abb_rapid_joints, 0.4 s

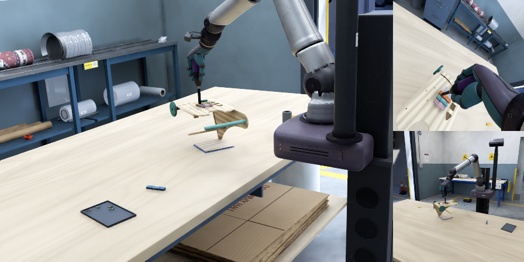R joints 10 29 -9 86 6 27 -5, 641 -161 280, 0 -3 -100, 96 -29 1, 26, tips 15 25 124, 21 66 125, 4 66 125, -12 61 122, -28 62 109. Torso joints 675. Base. Camera -511 1321 622, 60 -75 -28, -79 -60 -6
MoveAbsJ [10.4,29.3,-8.5,86.0,6.2,27.4,-5.0], vmax, fine, tool0;
g_MoveTo 25.7;
Set_thumb [15.2,24.9,124.1];
Set_index [21.2,65.5,125.2];
Set_middle [3.9,65.7,124.8];
Set_ring [-12.5,60.8,121.9];
Set_little [-27.5,62.4,109.3];
Set_torso [674.8];
Set_base [0.0,0.0,0.0];

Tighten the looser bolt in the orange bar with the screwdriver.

MoveAbsJ [10.2,29.6,-8.6,86.3,6.1,26.8,-4.9], vmax, fine, tool0;
g_MoveTo 10.5;
Set_thumb [18.7,59.9,110.1];
Set_index [19.9,45.4,117.3];
Set_middle [4.7,55.1,120.9];
Set_ring [-12.5,60.8,122.0];
Set_little [-27.5,62.3,109.3];
